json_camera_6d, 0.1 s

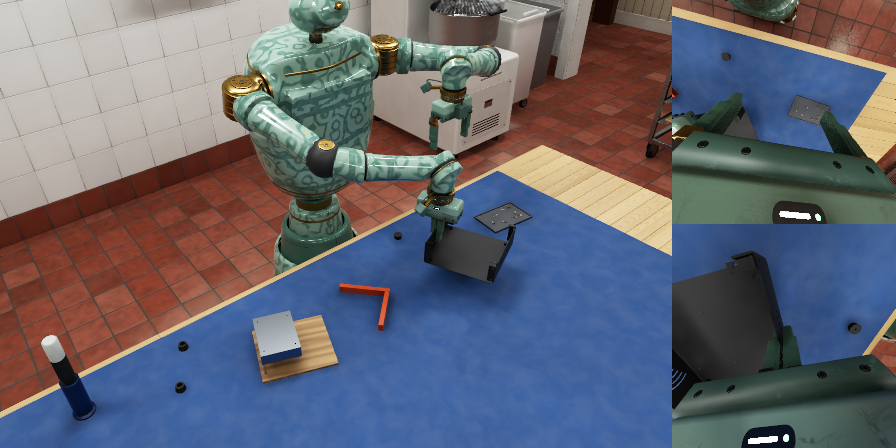R 268 33 1486, 3 80 60, -87 -27 41, 1. L 319 -241 1574, 5 81 59, 81 -38 45, 110. Base. Camera 1008, -5 -81 -59
{"right": {"position": [0.268, 0.033, 1.486], "rotation": [-0.487, 0.534, -0.691, -0.873, -0.269, 0.407], "gripper": 0.001}, "left": {"position": [0.319, -0.241, 1.574], "rotation": [-0.589, -0.453, 0.669, 0.807, -0.377, 0.455], "gripper": 0.110}, "base": [0.000, 0.000, 0.000]}

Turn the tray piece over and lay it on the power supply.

{"right": {"position": [0.282, 0.026, 1.458], "rotation": [-0.487, 0.534, -0.691, -0.872, -0.254, 0.418], "gripper": 0.000}, "left": {"position": [0.319, -0.241, 1.574], "rotation": [-0.590, -0.451, 0.669, 0.806, -0.376, 0.457], "gripper": 0.110}, "base": [0.000, 0.000, 0.000]}
